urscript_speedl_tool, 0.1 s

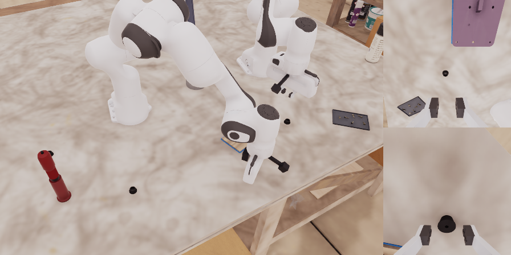R 230 917 719, 0 100 0, -45 0 -89, 46. L 367 756 966, 0 100 0, -68 0 73, 24. Camera 1705, 0 70 72, 100 0 0

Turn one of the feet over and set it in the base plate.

speedl(in_tool([-0.001, -0.001, 0.041, 0.00, 0.00, 0.00]), a=5) # right
rq_move(108) # right
speedl(in_tool([0.001, 0.000, 0.000, 0.00, 0.00, 0.00]), a=5) # left
rq_move(177) # left
